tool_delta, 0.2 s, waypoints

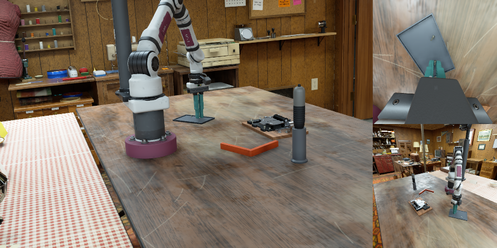R 25 427 1799, 0 100 0, 93 0 37, 6. Camera 450, -2 25 97, 100 7 0

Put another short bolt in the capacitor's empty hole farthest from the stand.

R501501499500500469500
